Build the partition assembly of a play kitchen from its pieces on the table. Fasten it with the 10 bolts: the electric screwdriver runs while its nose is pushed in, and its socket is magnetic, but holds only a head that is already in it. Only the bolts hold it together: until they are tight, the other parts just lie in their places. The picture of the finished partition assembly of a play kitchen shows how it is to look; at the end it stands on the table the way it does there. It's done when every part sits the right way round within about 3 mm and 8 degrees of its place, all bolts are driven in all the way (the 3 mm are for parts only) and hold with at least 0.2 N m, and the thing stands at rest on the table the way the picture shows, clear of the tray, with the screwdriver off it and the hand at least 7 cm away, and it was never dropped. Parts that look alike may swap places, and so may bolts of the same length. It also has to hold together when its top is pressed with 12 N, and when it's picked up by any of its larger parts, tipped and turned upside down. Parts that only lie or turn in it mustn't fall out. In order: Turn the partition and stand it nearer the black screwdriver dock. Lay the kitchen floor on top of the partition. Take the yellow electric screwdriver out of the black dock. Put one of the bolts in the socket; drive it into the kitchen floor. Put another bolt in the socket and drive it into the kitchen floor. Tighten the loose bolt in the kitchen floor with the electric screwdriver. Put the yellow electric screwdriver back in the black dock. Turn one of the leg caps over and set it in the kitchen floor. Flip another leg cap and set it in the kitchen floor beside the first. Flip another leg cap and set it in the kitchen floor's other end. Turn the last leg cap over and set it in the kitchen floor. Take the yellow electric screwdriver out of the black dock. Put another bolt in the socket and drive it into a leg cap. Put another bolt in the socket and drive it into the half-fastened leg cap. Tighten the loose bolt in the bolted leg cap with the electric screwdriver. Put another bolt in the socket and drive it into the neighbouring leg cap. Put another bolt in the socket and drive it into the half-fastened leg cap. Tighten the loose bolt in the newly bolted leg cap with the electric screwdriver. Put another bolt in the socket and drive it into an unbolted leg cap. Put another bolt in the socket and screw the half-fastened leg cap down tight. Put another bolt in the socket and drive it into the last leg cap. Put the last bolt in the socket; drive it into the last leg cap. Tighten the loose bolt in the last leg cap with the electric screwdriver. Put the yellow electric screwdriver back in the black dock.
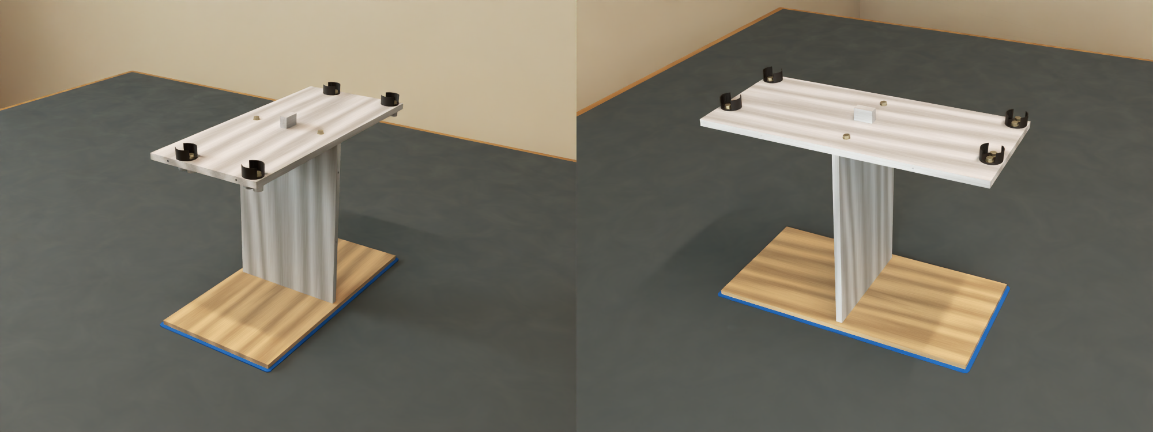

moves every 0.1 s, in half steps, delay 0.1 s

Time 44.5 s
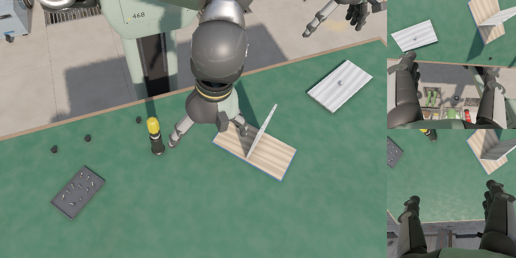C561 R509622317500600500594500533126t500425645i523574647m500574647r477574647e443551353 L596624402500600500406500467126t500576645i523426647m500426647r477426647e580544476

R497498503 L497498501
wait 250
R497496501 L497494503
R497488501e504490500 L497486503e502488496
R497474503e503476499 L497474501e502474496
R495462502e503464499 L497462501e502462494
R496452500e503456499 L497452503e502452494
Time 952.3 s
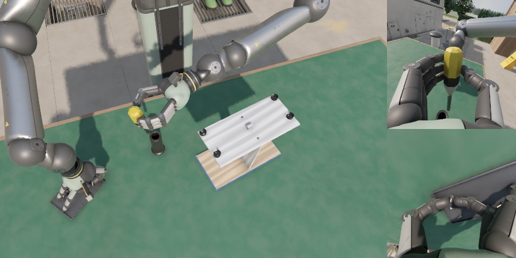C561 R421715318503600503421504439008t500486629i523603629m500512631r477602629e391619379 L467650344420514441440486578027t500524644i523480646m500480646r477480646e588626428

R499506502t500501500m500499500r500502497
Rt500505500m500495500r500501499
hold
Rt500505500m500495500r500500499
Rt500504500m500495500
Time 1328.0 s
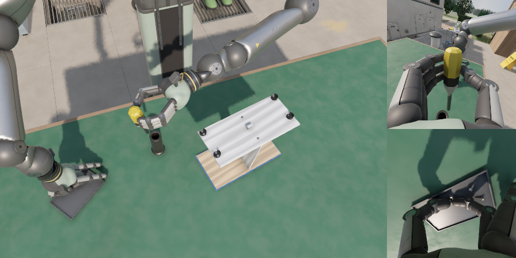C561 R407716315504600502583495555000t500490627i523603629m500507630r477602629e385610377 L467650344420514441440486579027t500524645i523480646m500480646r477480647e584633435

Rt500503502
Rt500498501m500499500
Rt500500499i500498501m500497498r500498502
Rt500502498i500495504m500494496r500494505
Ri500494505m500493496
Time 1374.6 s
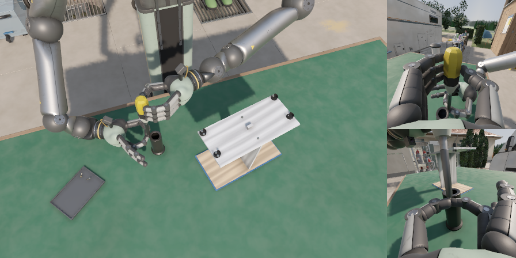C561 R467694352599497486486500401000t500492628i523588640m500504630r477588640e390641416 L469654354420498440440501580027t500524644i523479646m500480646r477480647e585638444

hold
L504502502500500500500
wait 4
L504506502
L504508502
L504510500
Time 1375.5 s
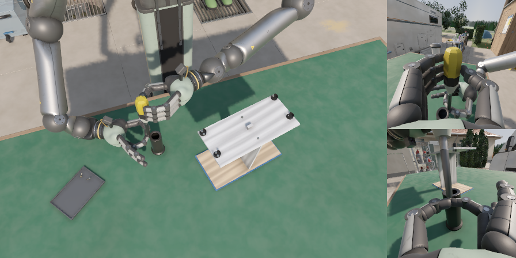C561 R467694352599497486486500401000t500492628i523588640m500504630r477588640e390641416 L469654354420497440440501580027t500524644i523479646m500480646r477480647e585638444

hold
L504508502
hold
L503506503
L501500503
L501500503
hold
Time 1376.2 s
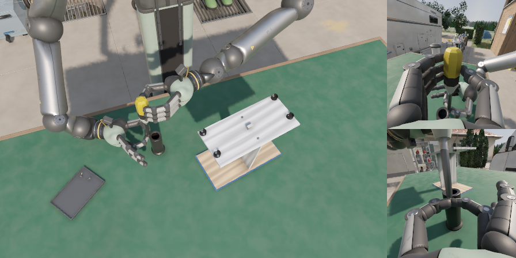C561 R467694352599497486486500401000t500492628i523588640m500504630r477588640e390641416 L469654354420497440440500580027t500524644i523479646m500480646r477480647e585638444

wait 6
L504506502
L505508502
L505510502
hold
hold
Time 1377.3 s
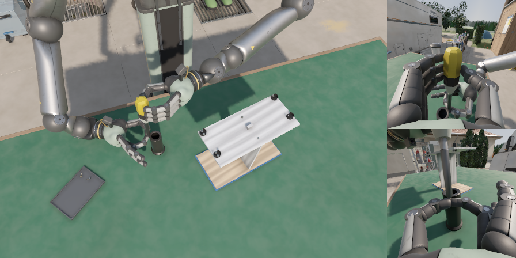C561 R467694352599497485485500401000t500492628i523588640m500504630r477588640e391641416 L469655354420497440440501580027t500524644i523479646m500480646r477480647e585638444

L504506502
L502502501
L501498503
L501500503
hold
hold
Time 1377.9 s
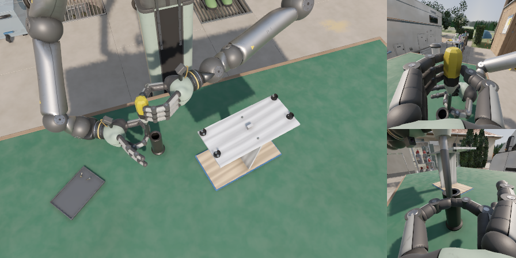C561 R467694352599497486486500401000t500492628i523588640m500504630r477588640e390641416 L469654354420498440440501580027t500524644i523479646m500480646r477480647e585638444

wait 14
L502502501
L501498503
L501496503
L501490503
L501482503
L501476503
L502474501e508490491
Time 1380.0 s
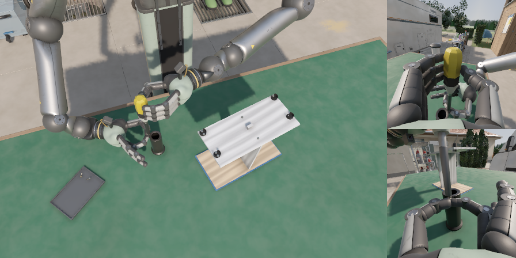C561 R467694352599497486486500401000t500492628i523588640m500504630r477588640e390641416 L469652354420498440440501580027t500524644i523479646m500480646r477480647e585638444

L501476503
L503486503
hold
hold
hold
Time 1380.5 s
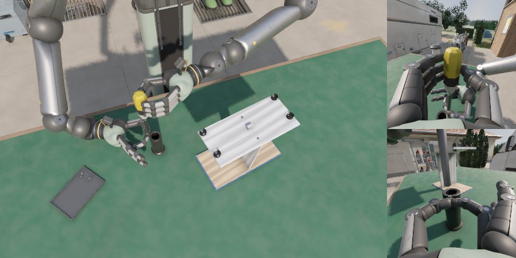C561 R467694352599497486486500401000t500492628i523588640m500504630r477588640e390641416 L469648354420498440440501580027t500524644i523479646m500480646r477480647e587636443

hold
hold
Li500514495
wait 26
L500498500
L500498496504500500500
L500498489510500498500
L500498480514500497500
L498498475519500497500
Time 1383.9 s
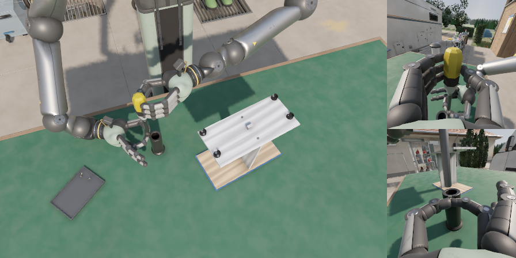C561 R467694352599497486486500401000t500492628i523588640m500504630r477588640e390641416 L468649351420502440440497580027t500524644i523480646m500480646r477480647e586636441

L499500473520500498500
L499500478516500498500r500515494
L500498485512500499500
L501496492507500499500
Lt500476491
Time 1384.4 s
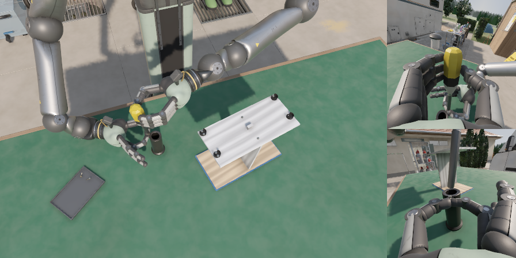C561 R467694352599497486486500401000t500492628i523588640m500504630r477588640e390641416 L468650345420512441440487579027t500524644i523480646m500480646r477480647e585634436

hold
hold
hold
Lm500513496
Li500513496r500515495
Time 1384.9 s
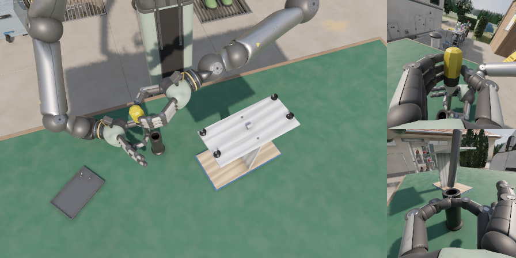C561 R467694352599497486486500401000t500492628i523588640m500504630r477588640e390641416 L468650345420513442440486579027t500524645i523480646m500480646r477480647e585633435

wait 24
L501498503
L500508504
L499518506t500476490
L500520504
L501512503
L501504503
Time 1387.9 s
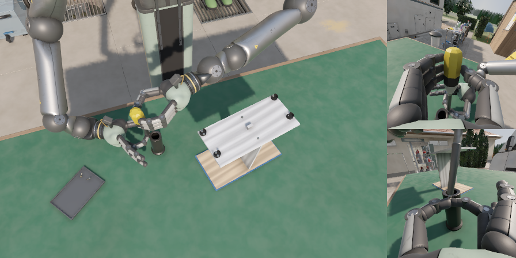C561 R467694352599497486486500401000t500492628i523588640m500504630r477588640e390641416 L467653345420513441440486579027t500524645i523480646m500480646r477480647e584635436

L503502503
hold
L504500506
hold
L501498507
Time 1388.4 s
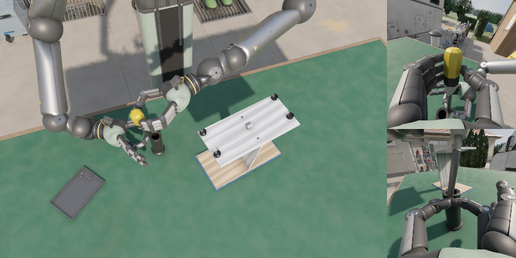C561 R467694352599497486486500401000t500492628i523588640m500504630r477588640e390641416 L467654345420513442440486579027t500524645i523480646m500480646r477480647e584635437

L503498508
L502500510e504498500
L503500519490500502500
L507500529479500504500
L508502536474500504500
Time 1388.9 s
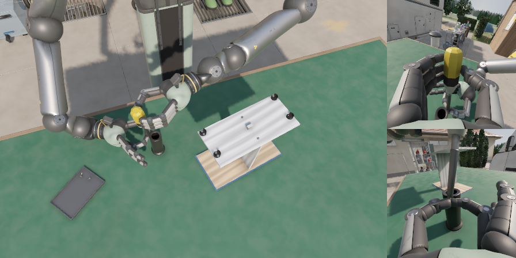C561 R467694352599497486486500401000t500492628i523588640m500504630r477588640e390641416 L468654348420509441440490580027t500524645i523480646m500480646r477480647e585636440

L511504535474500504500
L508506521484500502500
L506510507
L504510502
L504510502
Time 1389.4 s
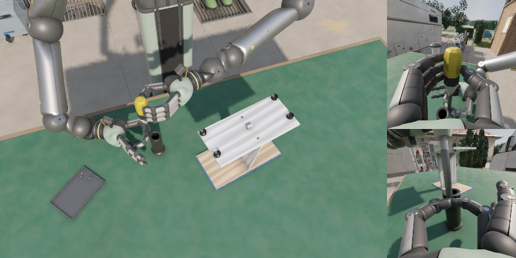C561 R467694352599497485485500401000t500492628i523588640m500504630r477588640e390641416 L469654353420498440440501580027t500524645i523479646m500480646r477480647e585638444

Li500514495
hold
L501500503
L501496503
L501498503
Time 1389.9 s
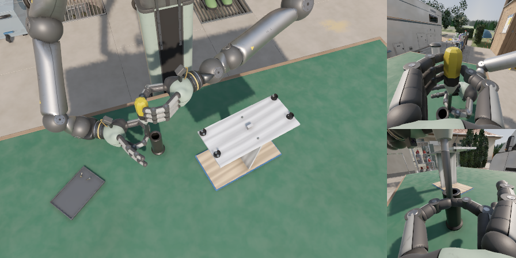C561 R467694352599497486486500401000t500492628i523588640m500504630r477588640e390641416 L469655353420498440440500580027t500524645i523480646m500480646r477480647e585638444

hold
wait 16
L501496503
L501492503
L501488503
L501480503e503494493
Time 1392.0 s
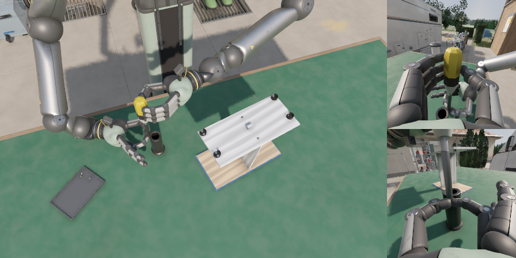C561 R467694352599497486486500401000t500492628i523588640m500504630r477588640e390641416 L469654353420499440440500580027t500524645i523480646m500480646r477480647e585638444

L501474503
L504472502
R506498501 L503474503
hold
L502494501
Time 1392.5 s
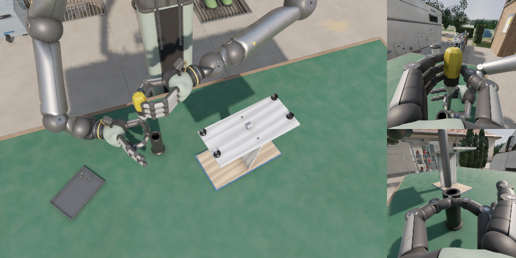C561 R467694352599497486486500401000t500492628i523588640m500504630r477588640e390641416 L468649353420499440440500580027t500524645i523480646m500480646r477480647e586637443

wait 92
Lr500514495
hold
hold
hold
hold
hold
hold
hold
hold
hold
hold
hold
hold
hold
hold
hold
hold
hold
hold
hold
hold
hold
hold
hold
hold
hold
hold
hold
hold
hold
hold
hold
hold
hold
hold
hold
hold
hold
hold
Ri500501499
Rt500504497m500496499
R504498502
R499498502
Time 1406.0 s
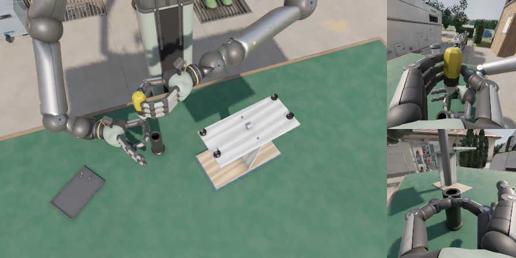C561 R467694352599497486486500401000t500492628i523588639m500504630r477588640e390641416 L468648353420499440440500580027t500524645i523480646m500480646r477480647e586637443

R497498503
R494498504
R492498503m500497499
hold
hold
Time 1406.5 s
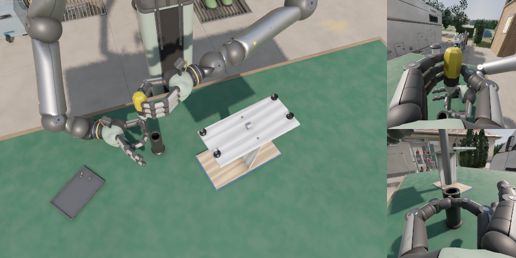C561 R466694352599497486486500401000t500492629i523589639m500503630r477588640e390641415 L469648353420499440440500580027t500524645i523480646m500480646r477480647e586637443

hold
hold
hold
hold
hold
hold
hold
hold
hold
hold
hold
hold
hold
hold
hold
hold
hold
hold
hold
hold
hold
Rm500498500
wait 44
R498496504
R496496505
R488498501500500504500
R477500492502498510500
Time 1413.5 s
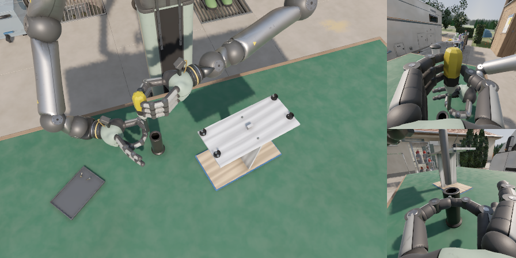C561 R465694352599498486486500401000t500492629i523589639m500503630r477588640e389640416 L469648353420499440440500580027t500524645i523480646m500480646r477480647e586637443

R466502478505496519500
R455504463507496529500
R448508449509496539500
R447512442511496549500
R445512437512498553500
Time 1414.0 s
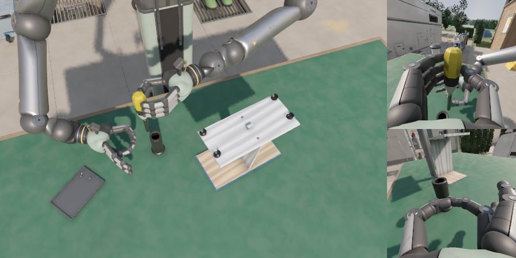C561 R453696342596524490488504401000t500492629i523589639m500503630r477588640e382633409 L469648353420499440440500580027t500524645i523480646m500480646r477480647e586637443

R447512437510500552500
R447510442509502554500
R447510446509506554500
R445508450509508554500
R446508454507510553500
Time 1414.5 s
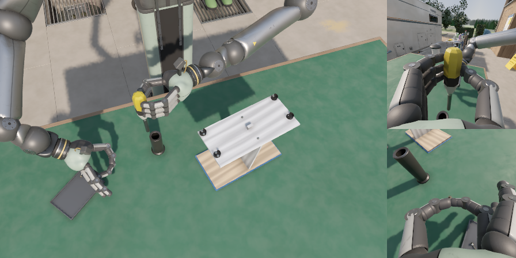C561 R439701327576565493485507401000t500492629i523589639m500503630r477588640e378625400 L469648353420499440440500580027t500524645i523480646m500480646r477480647e586637443

R449510458506512551500
R450512461504514552500
R450514465503516554500
R452516470504518552500
R454516476501518548500t500504497
